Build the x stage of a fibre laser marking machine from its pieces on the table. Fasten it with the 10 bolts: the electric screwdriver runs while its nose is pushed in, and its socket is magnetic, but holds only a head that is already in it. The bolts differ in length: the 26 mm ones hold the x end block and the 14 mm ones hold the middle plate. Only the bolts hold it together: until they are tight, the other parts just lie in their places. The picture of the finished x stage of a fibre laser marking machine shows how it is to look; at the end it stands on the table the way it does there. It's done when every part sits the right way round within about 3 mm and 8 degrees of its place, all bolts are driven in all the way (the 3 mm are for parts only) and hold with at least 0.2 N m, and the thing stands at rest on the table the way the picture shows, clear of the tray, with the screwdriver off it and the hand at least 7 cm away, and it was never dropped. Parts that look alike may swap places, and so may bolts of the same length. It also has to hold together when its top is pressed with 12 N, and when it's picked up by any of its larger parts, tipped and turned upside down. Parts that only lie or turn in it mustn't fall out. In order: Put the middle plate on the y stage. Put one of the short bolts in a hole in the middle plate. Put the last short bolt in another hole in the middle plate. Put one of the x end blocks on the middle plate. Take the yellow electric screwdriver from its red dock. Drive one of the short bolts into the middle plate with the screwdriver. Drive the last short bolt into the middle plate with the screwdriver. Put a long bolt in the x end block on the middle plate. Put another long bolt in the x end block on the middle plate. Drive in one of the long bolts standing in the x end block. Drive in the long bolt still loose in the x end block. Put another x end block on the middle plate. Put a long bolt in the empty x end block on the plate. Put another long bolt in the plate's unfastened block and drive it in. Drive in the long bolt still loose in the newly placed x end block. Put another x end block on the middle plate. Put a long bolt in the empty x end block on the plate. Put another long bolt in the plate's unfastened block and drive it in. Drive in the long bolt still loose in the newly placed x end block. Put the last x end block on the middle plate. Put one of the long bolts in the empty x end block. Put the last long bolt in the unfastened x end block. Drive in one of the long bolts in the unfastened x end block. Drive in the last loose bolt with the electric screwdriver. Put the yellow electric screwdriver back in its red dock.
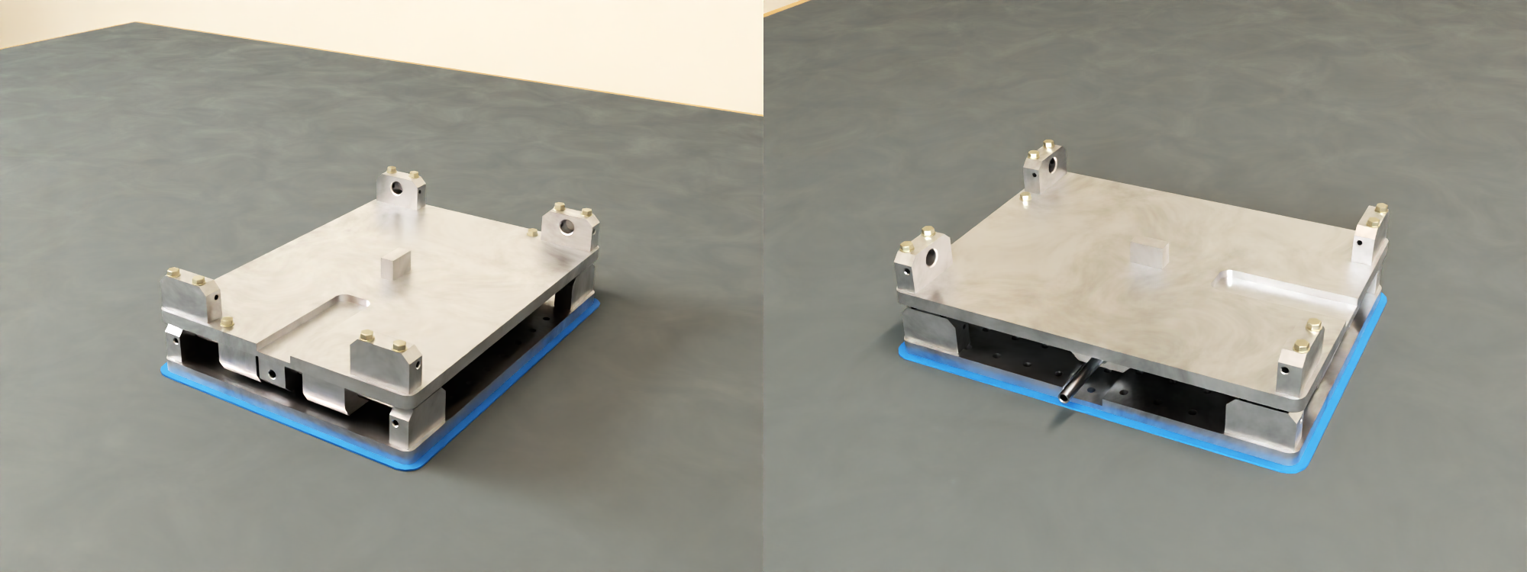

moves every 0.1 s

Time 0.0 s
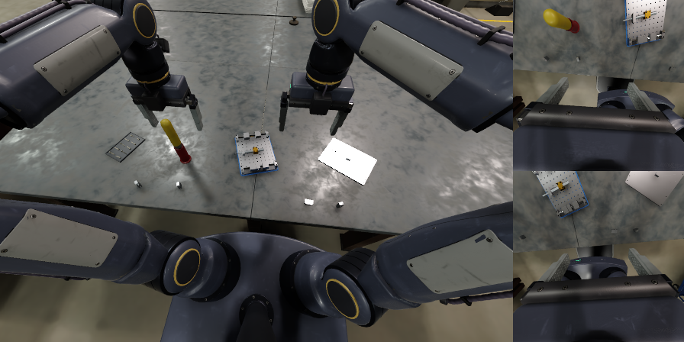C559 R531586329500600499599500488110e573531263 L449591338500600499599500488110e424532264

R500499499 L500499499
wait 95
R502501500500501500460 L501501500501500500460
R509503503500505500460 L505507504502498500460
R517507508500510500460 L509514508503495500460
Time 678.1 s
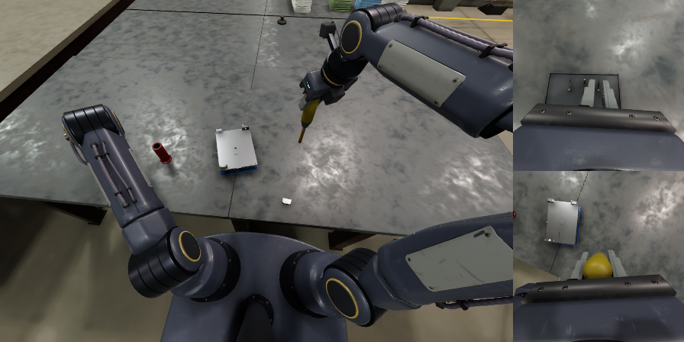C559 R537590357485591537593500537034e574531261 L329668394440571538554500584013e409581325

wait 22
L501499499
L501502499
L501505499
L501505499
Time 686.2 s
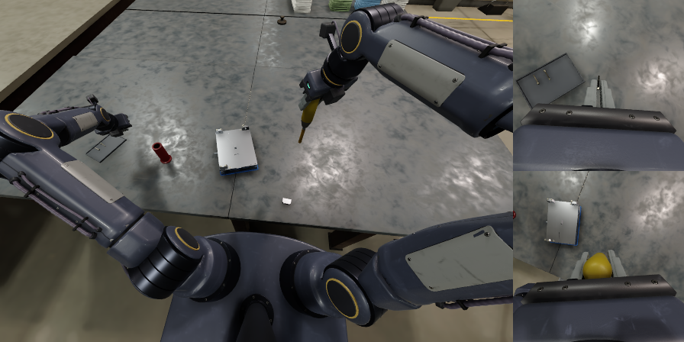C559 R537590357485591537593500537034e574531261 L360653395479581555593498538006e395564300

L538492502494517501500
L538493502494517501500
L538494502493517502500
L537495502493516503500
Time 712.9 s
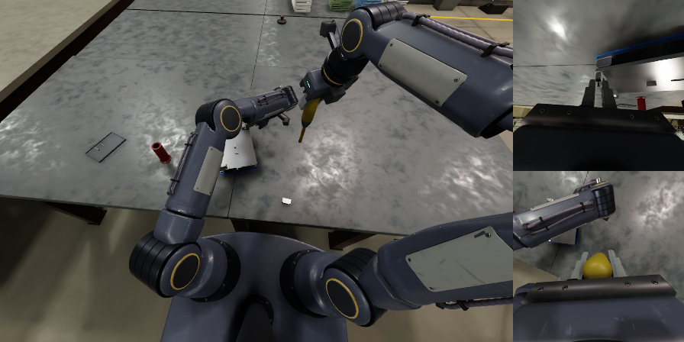C559 R537590356484591537593501537034e574531261 L491656403438576521469501405011e477586336

L499495499
L499495500500501500500
L499496500500507501500
L499496499501514502500
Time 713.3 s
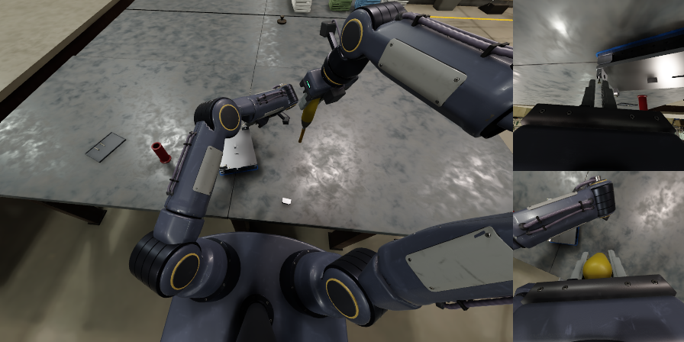C559 R537590356484591537593501537034e574531261 L491655403439576523465501406011e476584336

L498495499501518502500
L498496499501519502531
L497497500501519503500
L497497501502518503500
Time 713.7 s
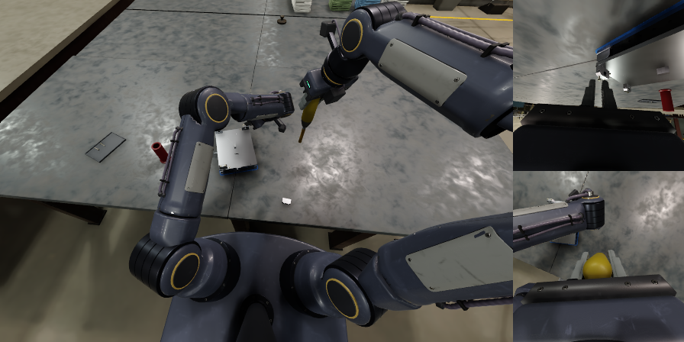C559 R537590356484591537593501538034e574531261 L490653403444573539444501417011e470574334

L496497501502518502500
L496498500502518502500e481486497
L496499500502518502500
L497499501502518502500
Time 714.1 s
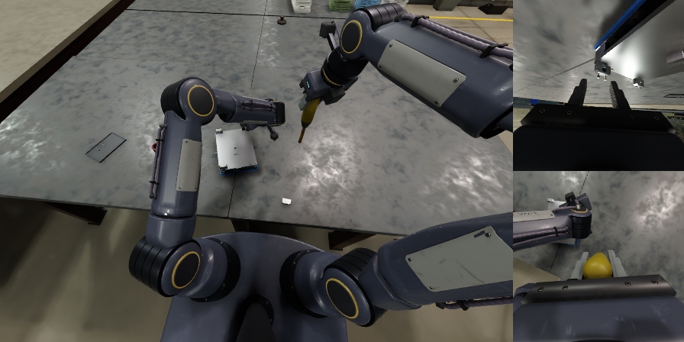C559 R537590356484591537593501538034e574531261 L489653404455570556422500438042e463569332

L497500500502519502500
L497501500502518501500
L497502500502518501500
L499503499502518501500
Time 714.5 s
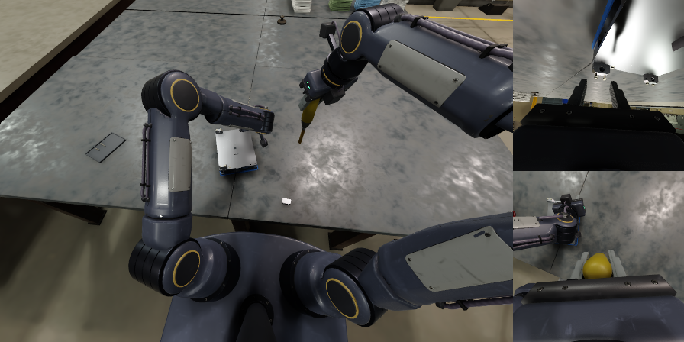C559 R537590356484591537593501537034e574531261 L488654405471567568408500461042e457564329

L500503499503518501500
L500502499503517501500
L499502499501511500500
L499502499500505500500
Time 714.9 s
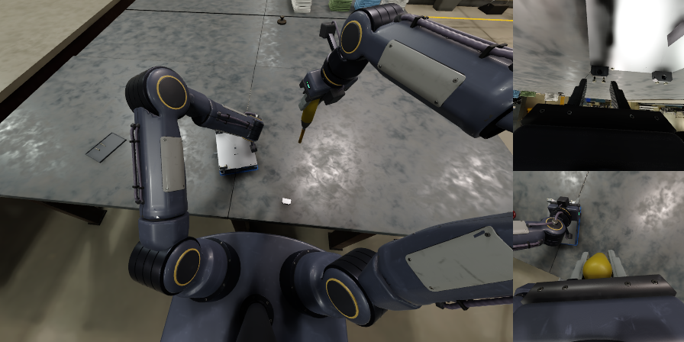C559 R537590357484591537593501537034e574531261 L488655405486565575402499482042e452561328

hold
L500500499
hold
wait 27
L500501499
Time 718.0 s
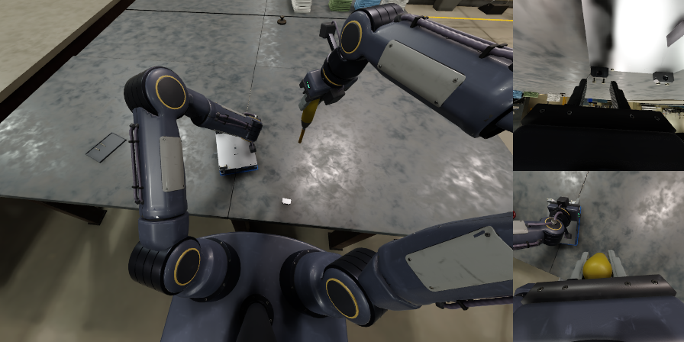C559 R537590356484591537593501537034e574531261 L488656405487565575401499484042e452562328

L500506499500499500500
L500509499
L501508499501499500500
L500506500
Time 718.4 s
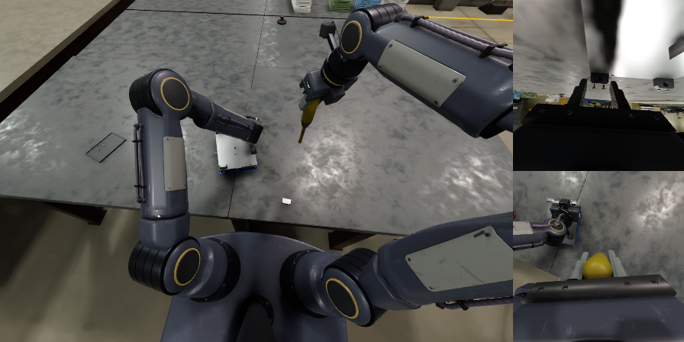C559 R537590356484591537593501537034e574531261 L488659405486565575402499483042e453564329

L500504500
hold
hold
L499499499500500500478
hold
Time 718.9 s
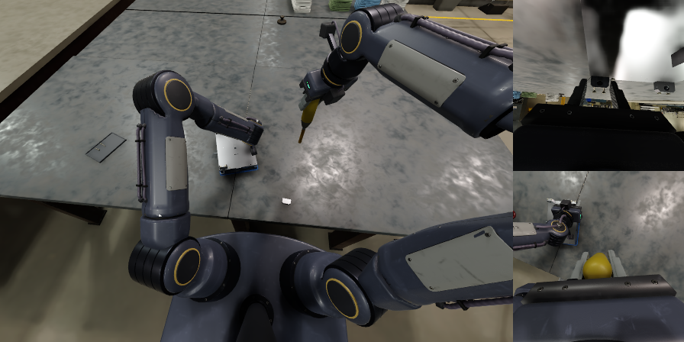C559 R537590356484591537593501537034e574531261 L488660405486564575402499482042e453565330

hold
hold
hold
hold
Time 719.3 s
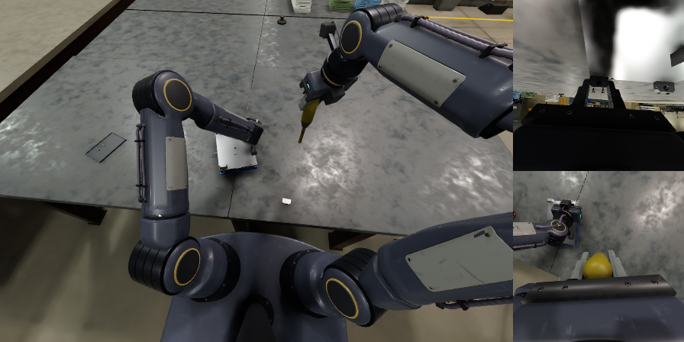C559 R537590356484591537593501537034e574531261 L488660405486564575402499482031e453565330

hold
hold
hold
hold
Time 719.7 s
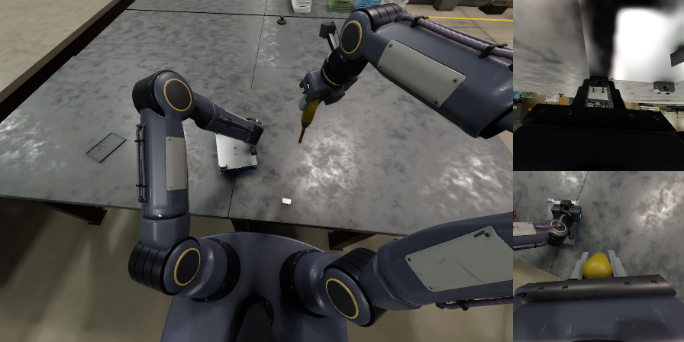C559 R537590356484591537593501537034e574531261 L488660405486564575402499482031e453565330

hold
hold
hold
hold
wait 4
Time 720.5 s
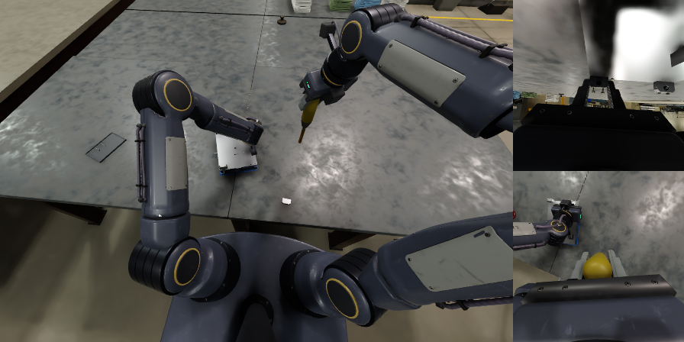C559 R537590356484591537593501537034e574531261 L488660405486564575402499482031e453565330

hold
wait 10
L499499499
hold
hold
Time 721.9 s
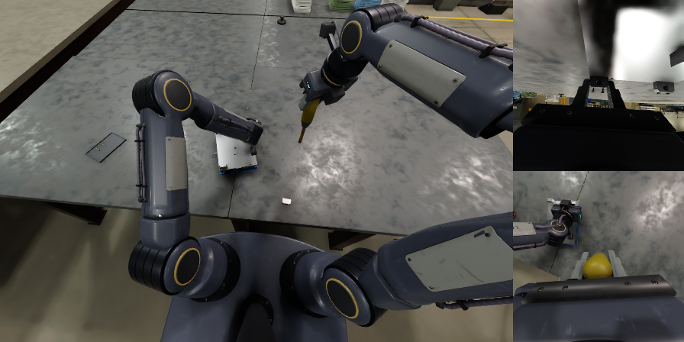C559 R537590356484591537593501537034e574531261 L488660405486564575402499482031e453564330

hold
hold
hold
hold
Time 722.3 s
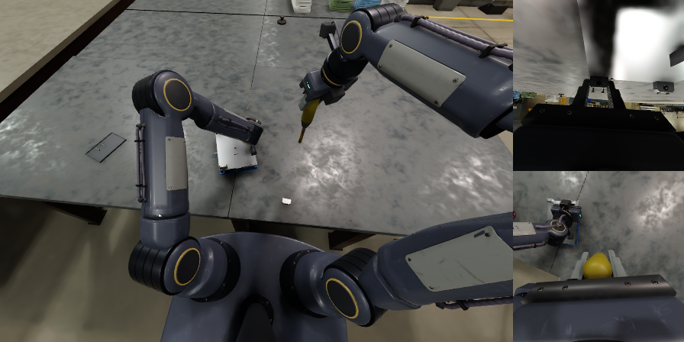C559 R537590356484591537593501537034e574531261 L488660405486564575402499482031e453564330

hold
hold
hold
hold
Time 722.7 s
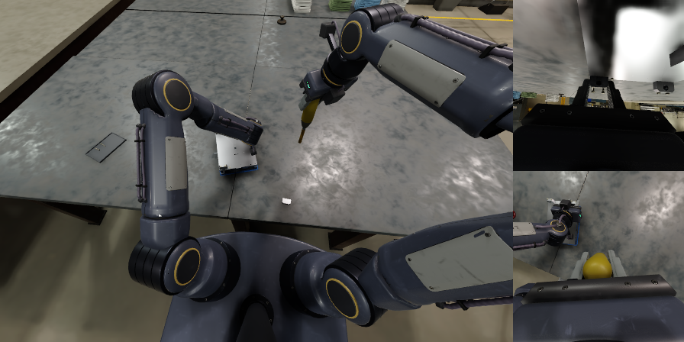C559 R537590356484591537593501537034e574531261 L488660405486564575402499482031e453564330

hold
hold
hold
hold
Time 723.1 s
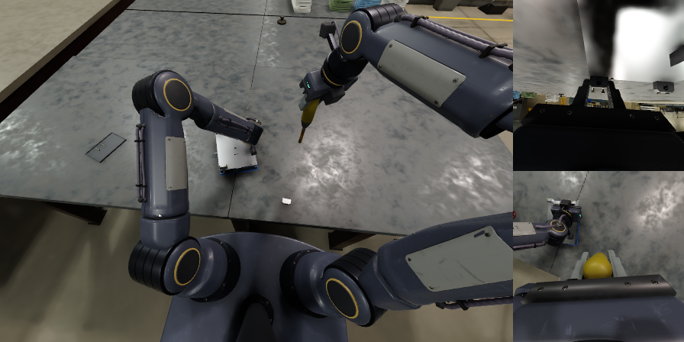C559 R537590356484591537593501537034e574531261 L488660405486564575402499482031e453564330

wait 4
L500500500
hold
hold
L499500499
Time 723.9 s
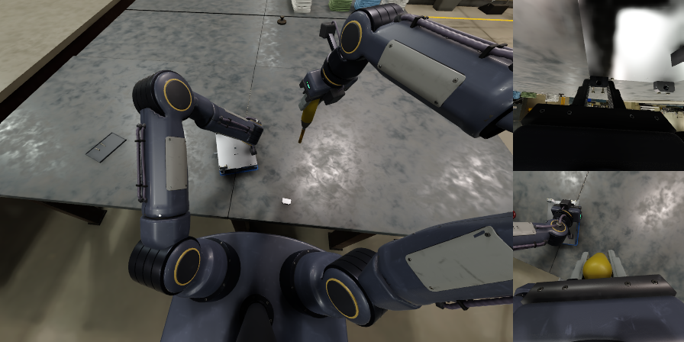C559 R537590357484591537593501537034e574531261 L488660405486564575402499482031e453565330

hold
hold
hold
hold
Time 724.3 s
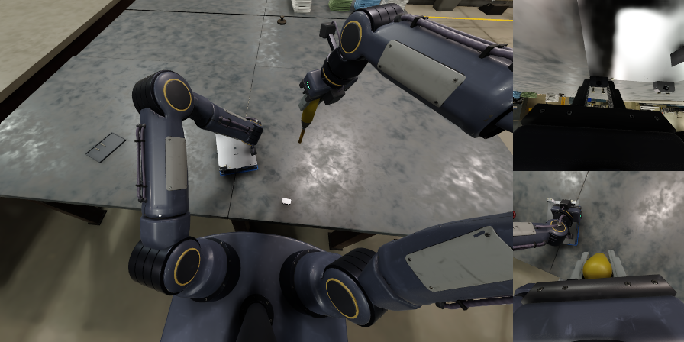C559 R537590357484591537593501537034e574531261 L488660405486564575402499482031e453565330

hold
hold
hold
hold
hold
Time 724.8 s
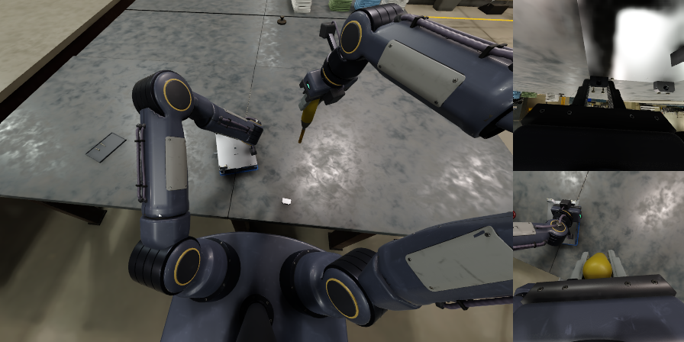C559 R537590357484591537593501537034e574531261 L488660405486564575402499482031e453565330

hold
hold
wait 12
R500498500
R502499508
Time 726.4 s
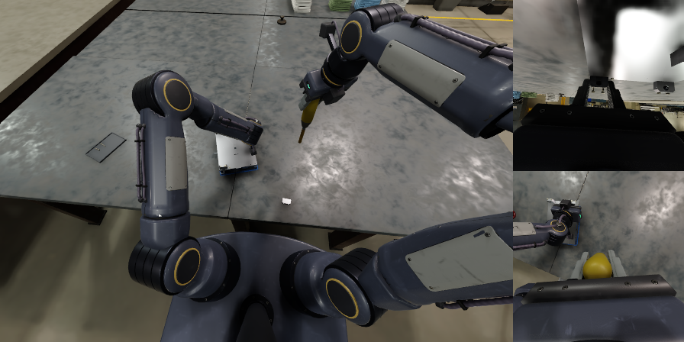C559 R537590357484591537593501537034e574531261 L488660405486564575402499482031e453565330

R504501519
R505502530
R504503539
R502504546
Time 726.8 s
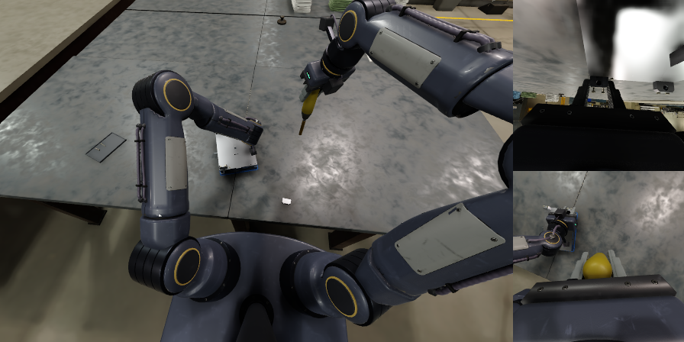C559 R539592369484592537593501537034e571532272 L488660405486564575402499482031e453565330

R498505549
R493506550
R488507548
R482509547
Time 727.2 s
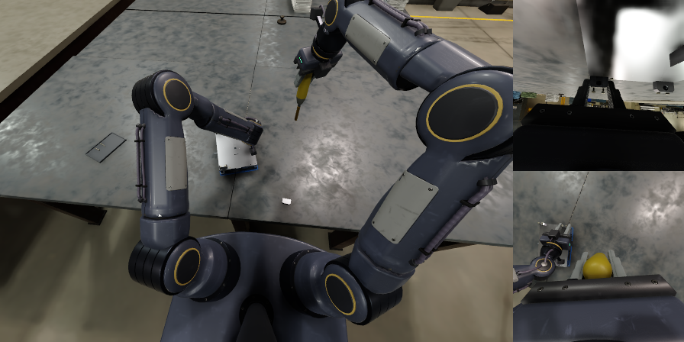C559 R537595390484592537593501538034e564540292 L488660405486564575402499482031e453564330

R477512545
R471515543
R466516538
R460516530
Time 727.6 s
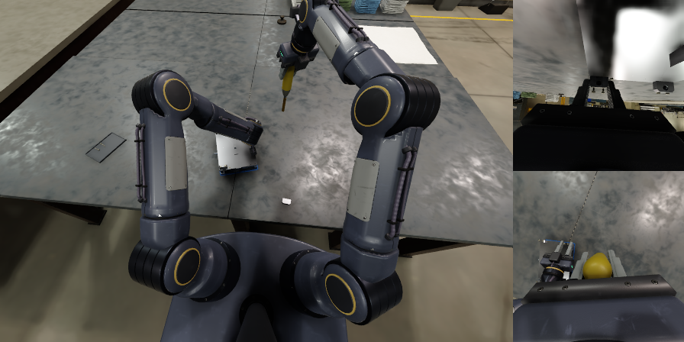C559 R526602409484592537593501538034e552554310 L488660405486564575402499482031e453564330

R455517521
R450517511501499500500
R451516501
R452516490
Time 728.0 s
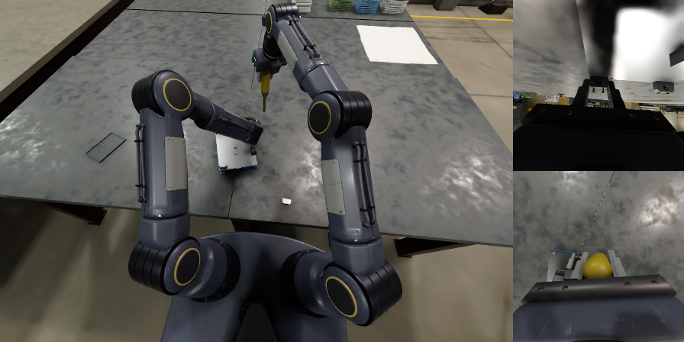C559 R506610415484592537592500538034e539567318 L488660405486564575402499482031e453564330

R457516483
R465513479
R475509480
R487506486
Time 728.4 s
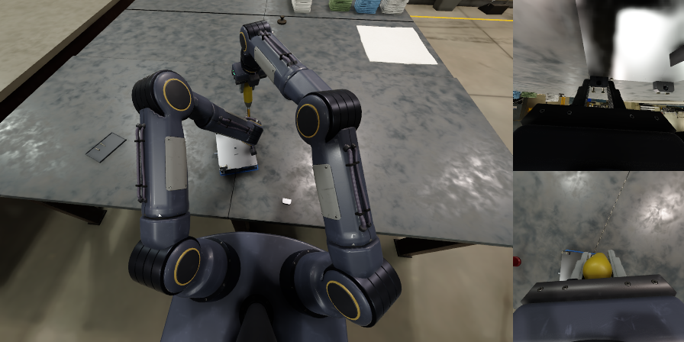C559 R491616408484591538592500538034e533563314 L488660405486564575402500482031e453564330

R495505493
R500503498
R501501498
R501499498
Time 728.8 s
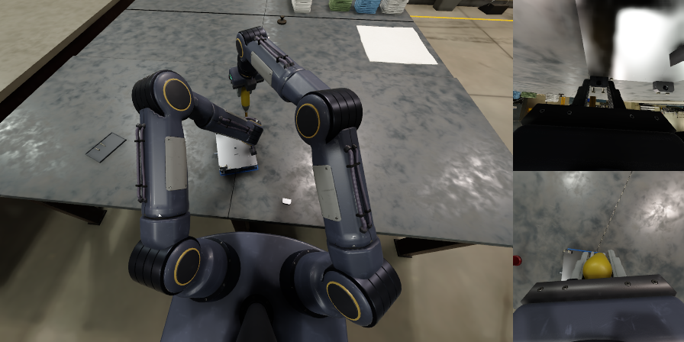C559 R489618407484591537592500538034e533562314 L488660405486564575402499482031e453564330

hold
hold
hold
hold
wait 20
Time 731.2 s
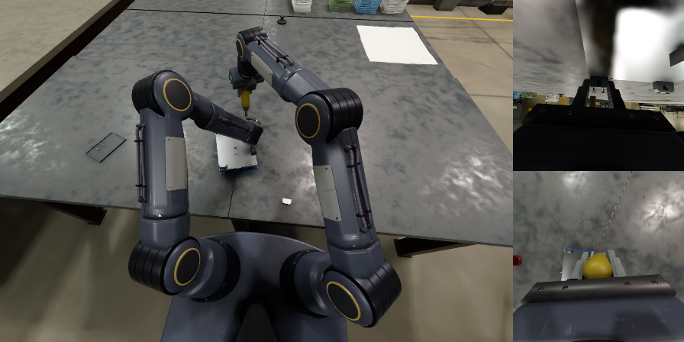C559 R489618407484591537592500538034e533562313 L488660405486564575402499482031e453564330

hold
hold
hold
hold
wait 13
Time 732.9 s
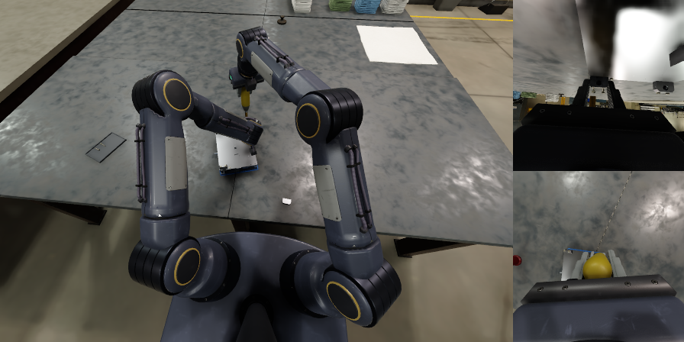C559 R489618407484591537592500538034e533562313 L488660405486564575402499482031e453564330

R501501499
R501505499
R500508499
R500509499
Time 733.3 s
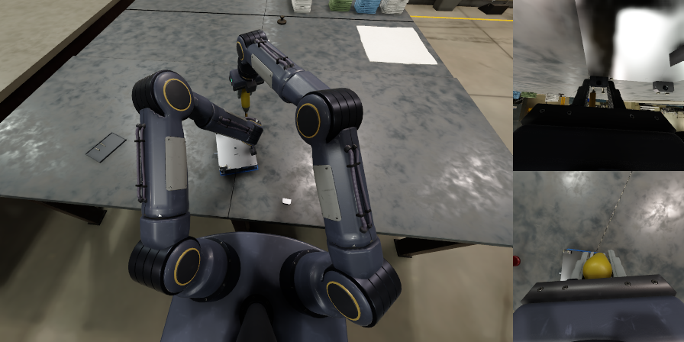C559 R489620407484591538592500538034e533562314 L488660405486564575402499482031e453564330

R501511499
hold
R501507499
R500506499
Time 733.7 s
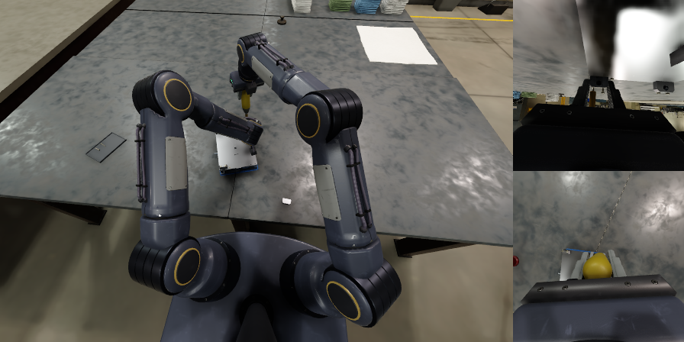C559 R489621407484591538592500538034e533562314 L488660405486564575402499482031e453565330

hold
R500507499
hold
hold
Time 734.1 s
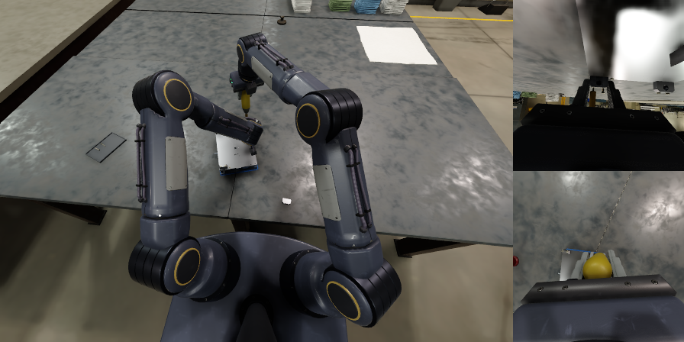C559 R489621407484591538592500538034e533562314 L488660405486564575402499482031e453565330

hold
hold
hold
hold
